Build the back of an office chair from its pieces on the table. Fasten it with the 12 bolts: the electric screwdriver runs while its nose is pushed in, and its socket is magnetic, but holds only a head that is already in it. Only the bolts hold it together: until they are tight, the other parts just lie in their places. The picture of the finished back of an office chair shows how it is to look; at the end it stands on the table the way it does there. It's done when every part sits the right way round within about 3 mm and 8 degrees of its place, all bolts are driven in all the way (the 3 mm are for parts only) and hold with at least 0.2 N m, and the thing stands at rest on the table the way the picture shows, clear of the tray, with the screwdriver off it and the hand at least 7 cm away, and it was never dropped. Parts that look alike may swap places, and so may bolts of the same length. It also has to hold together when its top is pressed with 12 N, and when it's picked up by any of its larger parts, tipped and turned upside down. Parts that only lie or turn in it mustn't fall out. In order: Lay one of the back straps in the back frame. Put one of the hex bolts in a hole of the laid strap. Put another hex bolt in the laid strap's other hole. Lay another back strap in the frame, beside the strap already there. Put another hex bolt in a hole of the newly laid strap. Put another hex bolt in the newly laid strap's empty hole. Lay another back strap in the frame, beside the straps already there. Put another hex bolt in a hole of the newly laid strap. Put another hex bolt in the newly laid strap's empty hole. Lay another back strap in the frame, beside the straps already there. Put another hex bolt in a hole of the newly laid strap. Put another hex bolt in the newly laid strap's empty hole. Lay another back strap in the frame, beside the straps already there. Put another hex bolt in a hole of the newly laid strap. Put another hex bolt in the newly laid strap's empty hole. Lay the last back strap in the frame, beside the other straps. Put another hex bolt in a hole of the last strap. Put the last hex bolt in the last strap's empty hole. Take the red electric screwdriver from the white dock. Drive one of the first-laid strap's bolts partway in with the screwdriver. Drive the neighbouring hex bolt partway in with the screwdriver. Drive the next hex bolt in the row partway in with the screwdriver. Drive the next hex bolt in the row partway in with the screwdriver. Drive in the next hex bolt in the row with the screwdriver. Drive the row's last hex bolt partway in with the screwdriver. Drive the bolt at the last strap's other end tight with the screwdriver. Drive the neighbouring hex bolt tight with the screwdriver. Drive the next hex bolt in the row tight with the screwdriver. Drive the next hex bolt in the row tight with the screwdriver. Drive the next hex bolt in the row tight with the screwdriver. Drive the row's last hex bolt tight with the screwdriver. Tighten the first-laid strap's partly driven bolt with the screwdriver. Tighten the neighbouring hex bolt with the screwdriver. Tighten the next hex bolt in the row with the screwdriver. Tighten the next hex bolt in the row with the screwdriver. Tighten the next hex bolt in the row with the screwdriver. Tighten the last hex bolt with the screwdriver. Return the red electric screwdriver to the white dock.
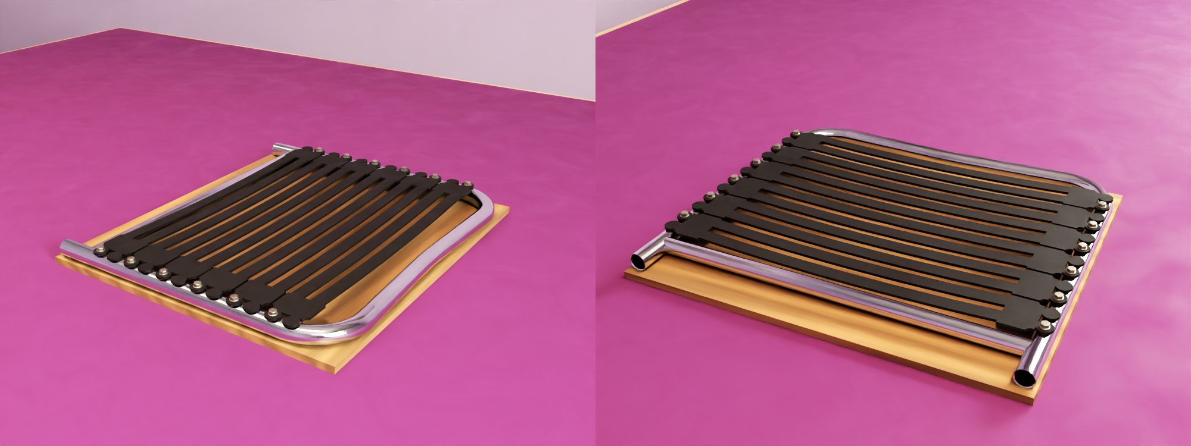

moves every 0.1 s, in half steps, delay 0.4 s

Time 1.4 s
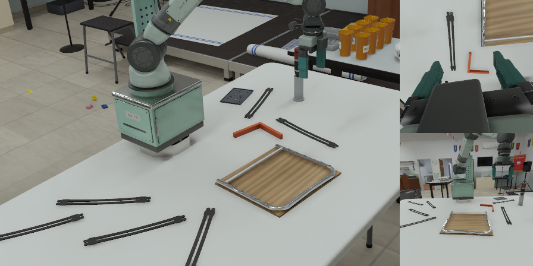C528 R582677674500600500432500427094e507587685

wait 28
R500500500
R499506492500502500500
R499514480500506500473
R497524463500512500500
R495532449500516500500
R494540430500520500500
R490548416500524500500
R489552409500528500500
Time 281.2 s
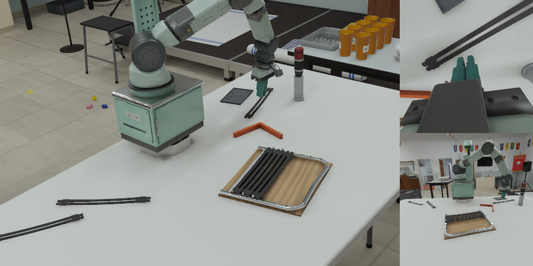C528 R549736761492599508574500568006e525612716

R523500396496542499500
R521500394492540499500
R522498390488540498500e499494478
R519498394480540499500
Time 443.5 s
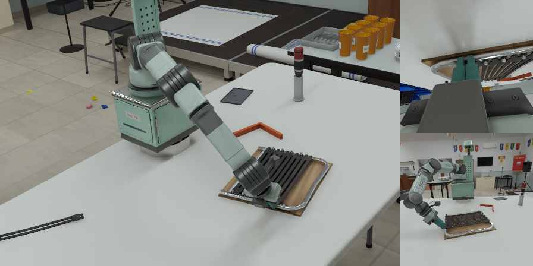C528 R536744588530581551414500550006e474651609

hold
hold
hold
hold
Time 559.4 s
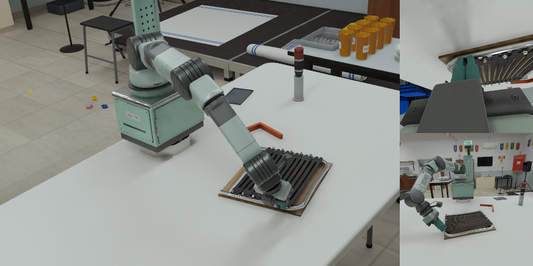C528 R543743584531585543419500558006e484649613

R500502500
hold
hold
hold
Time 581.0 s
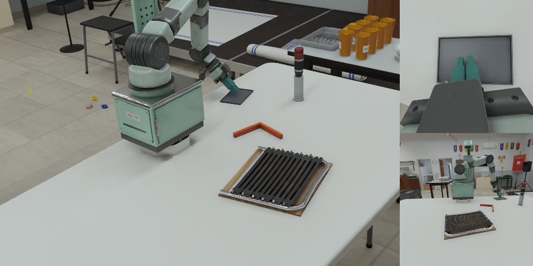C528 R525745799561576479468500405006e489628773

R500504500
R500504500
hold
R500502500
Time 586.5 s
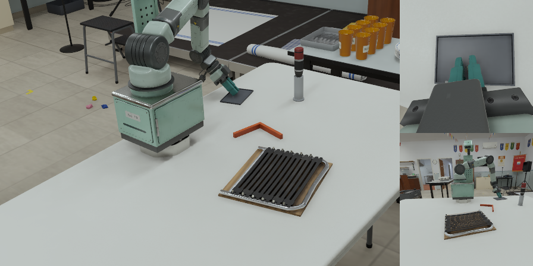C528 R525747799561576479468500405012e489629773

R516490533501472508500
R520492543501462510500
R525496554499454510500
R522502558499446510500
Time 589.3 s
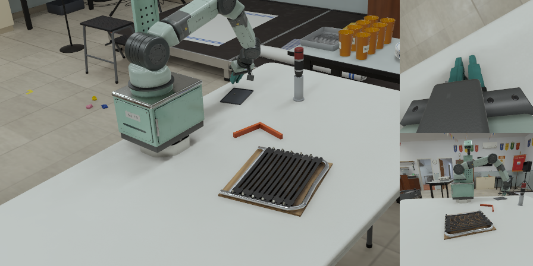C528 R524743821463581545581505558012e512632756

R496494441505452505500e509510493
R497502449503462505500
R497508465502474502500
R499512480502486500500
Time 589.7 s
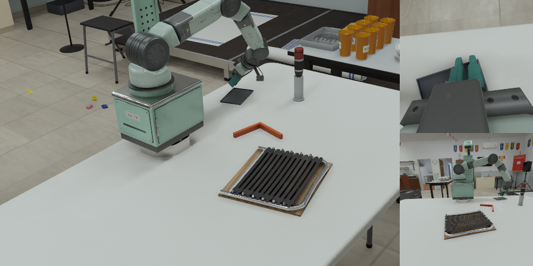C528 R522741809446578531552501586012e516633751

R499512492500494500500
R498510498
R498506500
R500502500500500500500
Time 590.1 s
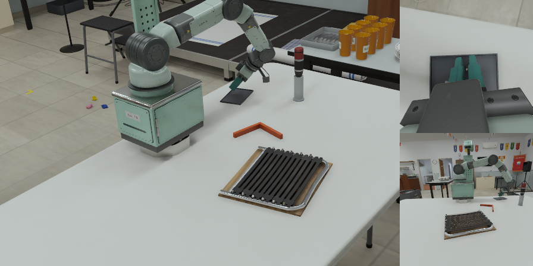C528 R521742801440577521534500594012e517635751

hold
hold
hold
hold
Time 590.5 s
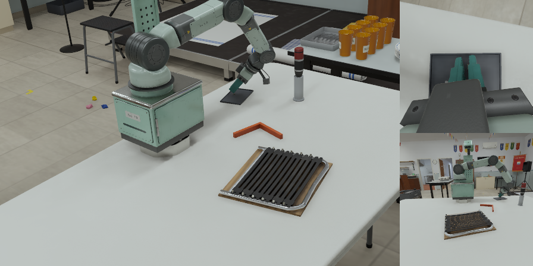C528 R521743800439577520532500595012e517637751

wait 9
R500504500
R500514498e509514493
R502520498
R502516498e512516490
hold
R500500500
hold
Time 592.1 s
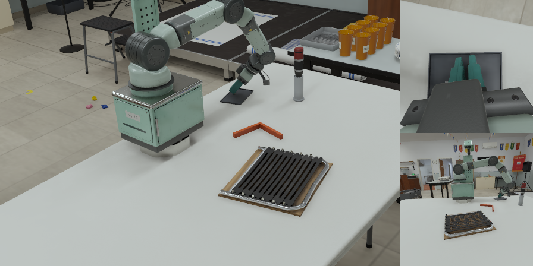C528 R521745800439577520532500595012e518638751

hold
hold
R500502500
Re507506491
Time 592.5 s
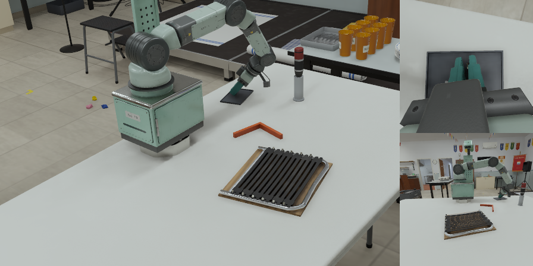C528 R521746800439577520532500595012e519640749

R500504500
hold
hold
hold
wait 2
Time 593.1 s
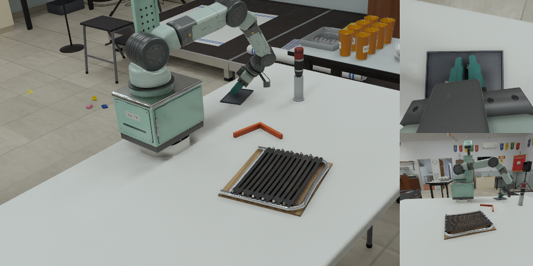C528 R521747800439577520532500595012e520641748

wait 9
R500502500500500500495
hold
hold
hold
R500502500500500500497
hold
hold
hold
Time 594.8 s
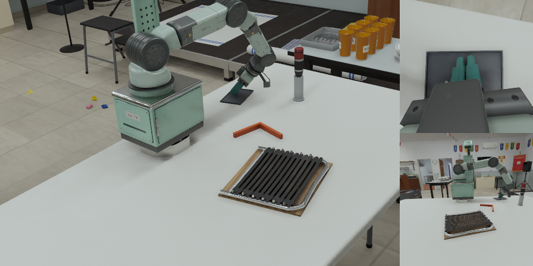C528 R521747800439577521532500595006e520641748

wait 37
R500496498
R503490494
R510478487496504497500
R520472475490510497500
R535468456485516494500
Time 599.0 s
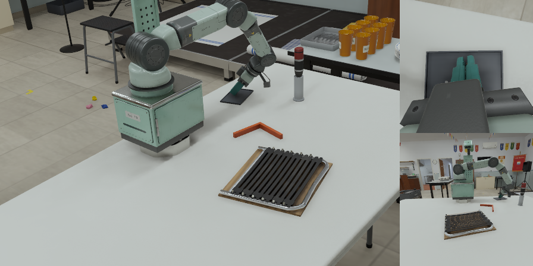C528 R521747800439577521532500595006e520641748

R545468440481520493500
R553472425477524493500
R556482417473526492500
R559486409471528490500
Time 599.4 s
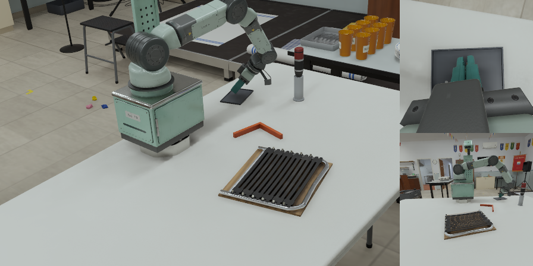C528 R523743798441578520535503594006e520636746

R557488409473528490500e496470485
R560492406473528490500
R558496405471528490500
R556498403471528490500
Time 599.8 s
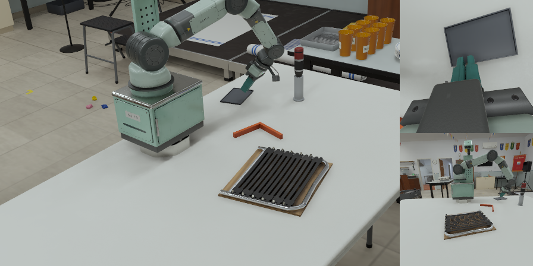C528 R534737782449584516551515585006e521626741

R554498405471528490500
R552498402471528490500e503498494
R548498404473528490500
R547500400473528488500
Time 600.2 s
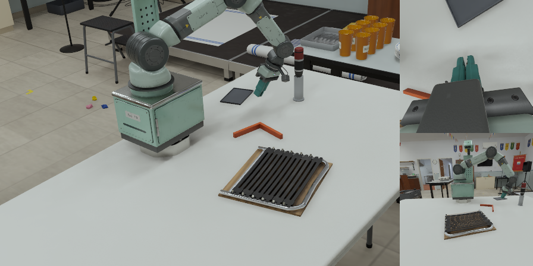C528 R546735763458590509569526568006e521621737

R547502398473528488500e509512491
R547502398473528490500
R545500399473528490500
R543500399473526490500
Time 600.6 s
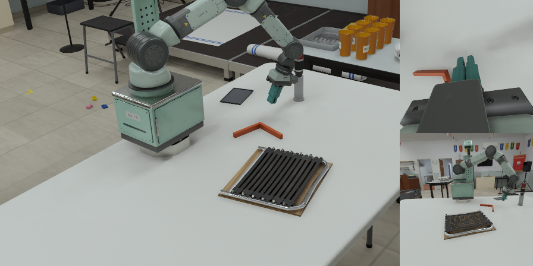C528 R559735740466594497584532543006e522621734

R541500399473526490500
R537500396473528490500e516534490
R537500394473528490500
R535502396471528490500
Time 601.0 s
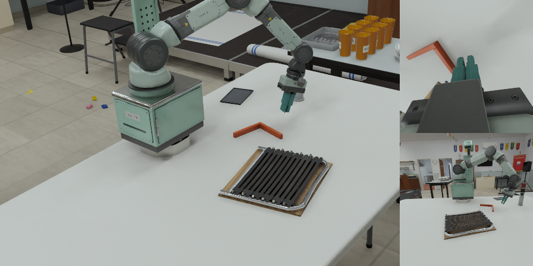C528 R568735718472595485593531518006e525625731

R534502392471528490500
R531504395473526490500
R527504393473528490500
R525508393473528490500
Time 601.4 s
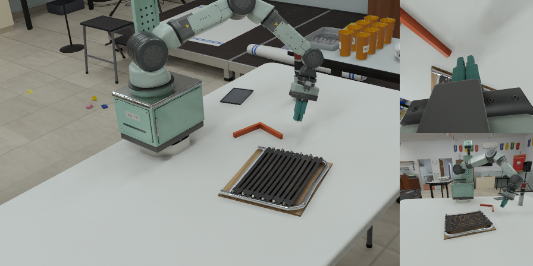C528 R577735696474592472596525493006e529633727

R525512398473526490500e518564460
R520514406475524490500
R515516421479520491500
R512516441485514494500
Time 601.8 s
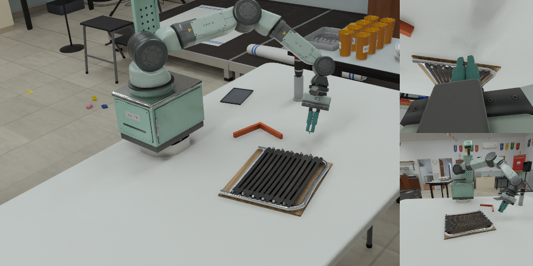C528 R583736674473587459594515469006e534643719

R507516465490510497500
R505512482
R503508494
hold
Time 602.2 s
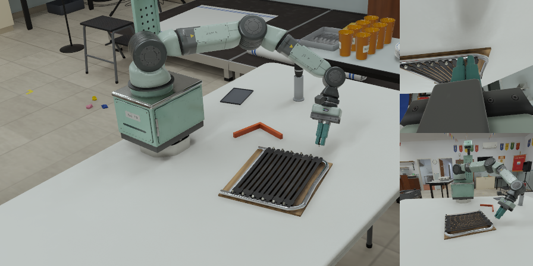C528 R587738657471582451589503454006e536653712

R500502500
hold
hold
hold
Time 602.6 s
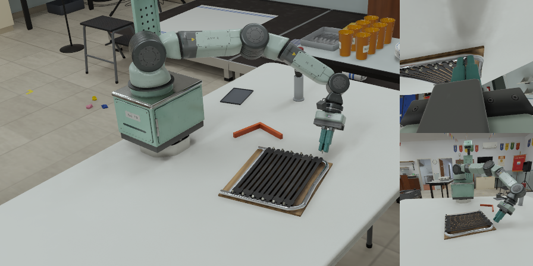C528 R588741652470580449586500450006e537658708

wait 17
R499502496
R493508489
R488512482
R490510484
hold
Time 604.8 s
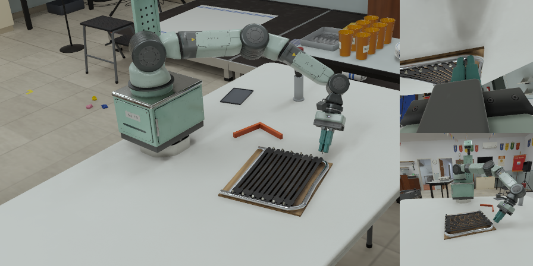C528 R588741651470580449586500450006e537658708

hold
hold
hold
hold
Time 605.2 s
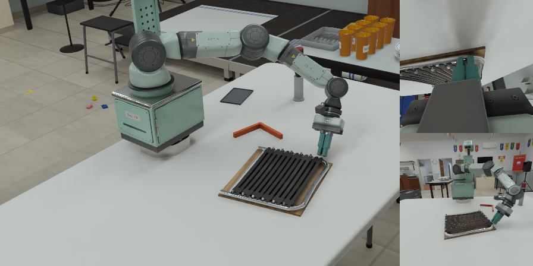C528 R586743649470580449586500450006e537658707

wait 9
Re501496494
R500502500
R500506500
hold
R500504498
hold
hold
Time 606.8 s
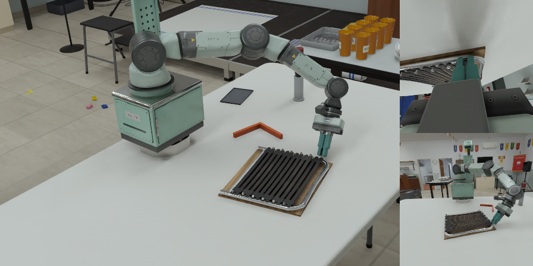C528 R586744649470580449586500450006e537658706

hold
hold
hold
hold
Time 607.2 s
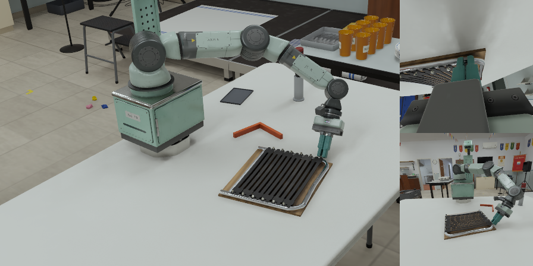C528 R586744649470580449586500450006e537658706

hold
hold
hold
hold
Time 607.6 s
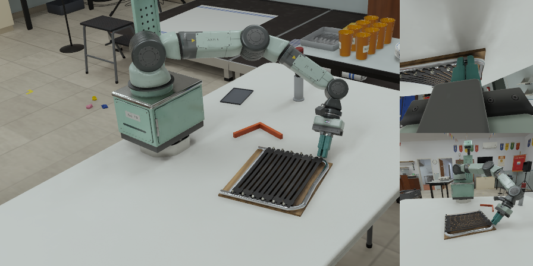C528 R586744649470580449586500450006e537658706

hold
hold
R498500502
R496500501e501490496
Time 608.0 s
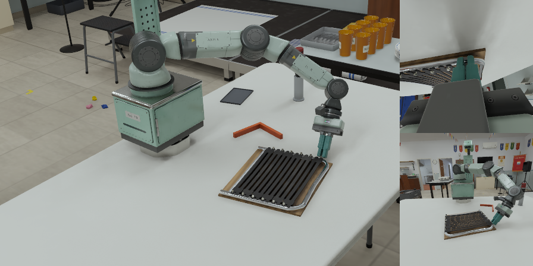C528 R586744649470580449586500450006e537658706

hold
hold
hold
hold
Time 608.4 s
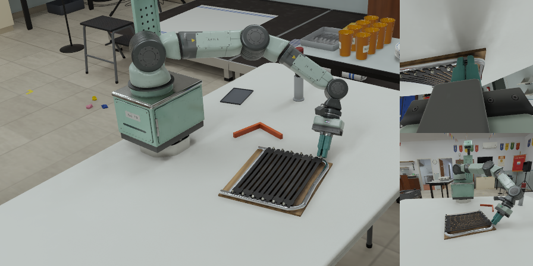C528 R586744649470580449587500450006e537657706

hold
hold
hold
R498502500
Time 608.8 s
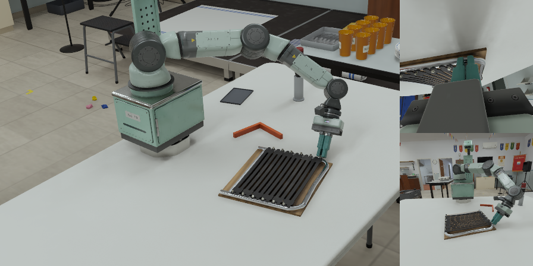C528 R586744649470580449587500450006e537657706

R500504500
hold
hold
hold
hold
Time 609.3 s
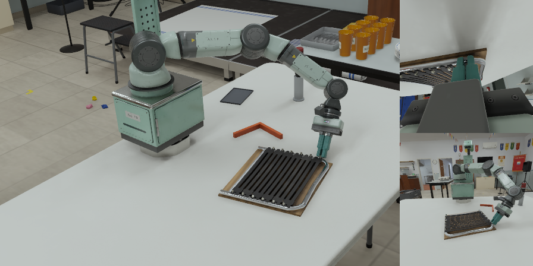C528 R585744649470580449587500450006e537657706

hold
hold
hold
hold
hold
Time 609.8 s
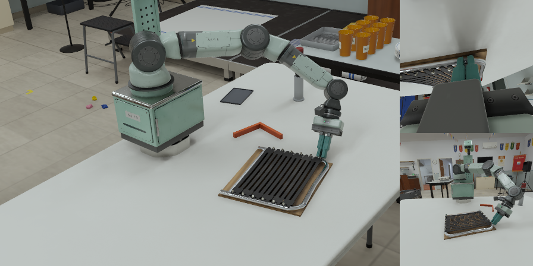C528 R585744649470580449586500450006e537657705

hold
hold
hold
hold
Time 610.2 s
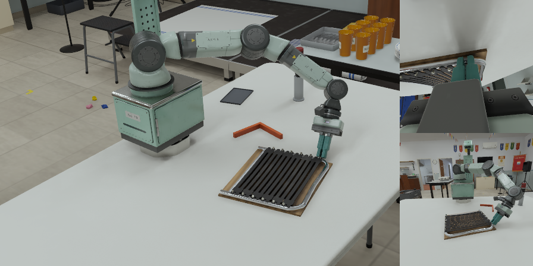C528 R585744649470580449586500450006e537657705

hold
hold
hold
hold
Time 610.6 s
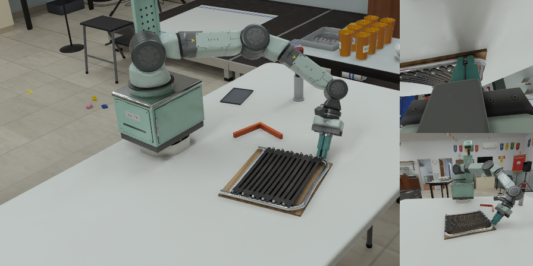C528 R585744649470580449586500450006e537657705

hold
hold
hold
hold
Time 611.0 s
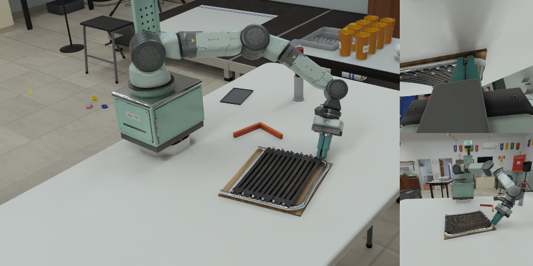C528 R585744649470580449586500450006e537657705

R500500500500500500505
hold
hold
hold
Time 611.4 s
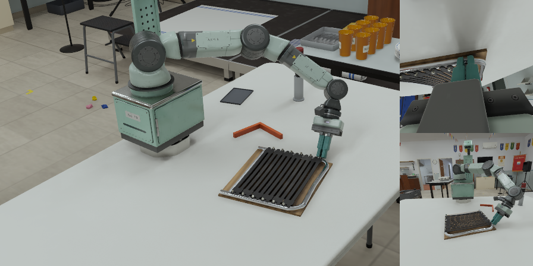C528 R585744649470580449586500450006e537657705

hold
hold
hold
hold
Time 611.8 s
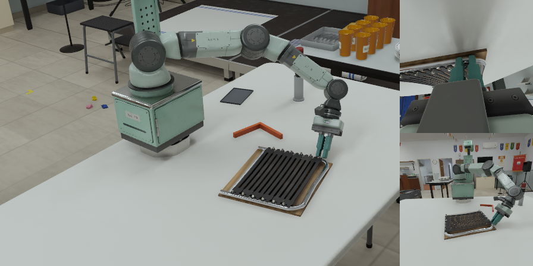C528 R586744649470580449586500450011e537657705

hold
hold
hold
hold
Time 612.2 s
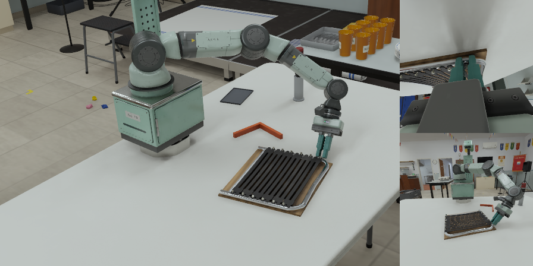C528 R586744649470580449586500450011e537657705

hold
hold
hold
hold
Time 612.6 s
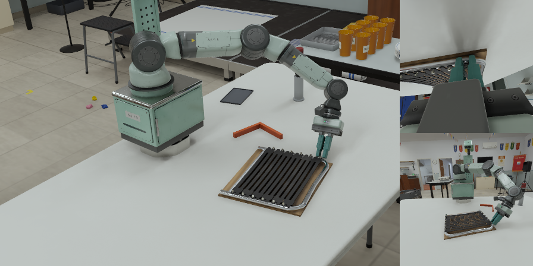C528 R586744649470580449586500450011e537657705

hold
hold
hold
hold
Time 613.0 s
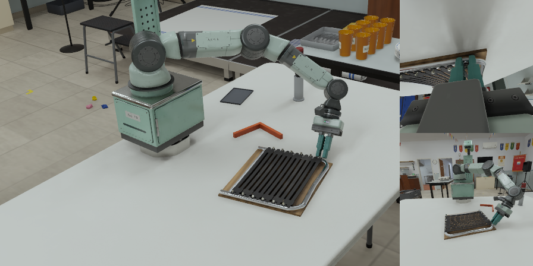C528 R586744649470580449586500450011e537657705

hold
hold
hold
hold
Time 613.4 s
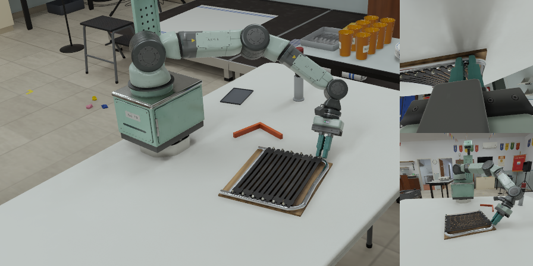C528 R586744649470580449586500450011e537657705

hold
hold
hold
hold
